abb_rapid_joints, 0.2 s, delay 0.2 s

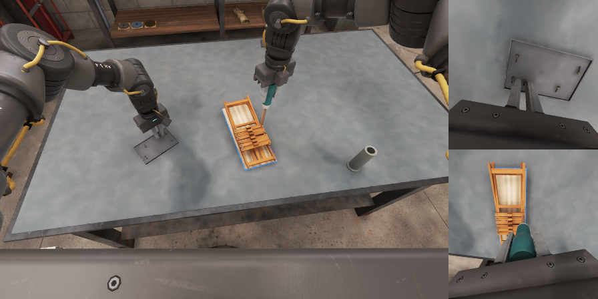R joints 103 8 -123 69 -65 23 -58, 629 -145 199, 1 0 -100, 50 -86 0, 35. L joints 88 15 -139 64 -43 17 -171, 612 257 15, 0 0 -100, -66 75 0, 12. Torso joints 765. Base. Head 0 58. Camera 120 0 686, 53 0 -85, 0 -100 0
T_ROB_R: MoveAbsJ [102.9,7.9,-122.9,68.7,-64.6,22.5,-57.9], vmax, fine, tool0;
T_ROB_R: g_MoveTo 34.5;
T_ROB_L: MoveAbsJ [87.6,14.7,-138.9,63.9,-42.9,17.4,-170.9], vmax, fine, tool0;
T_ROB_L: g_MoveTo 11.7;
Set_torso [764.6];
Set_base [0.0,0.0,0.0];
Set_head [-0.1,58.0];

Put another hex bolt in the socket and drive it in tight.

T_ROB_R: MoveAbsJ [102.9,7.7,-123.0,68.2,-64.6,22.8,-58.2], vmax, fine, tool0;
T_ROB_R: g_MoveTo 0.0;
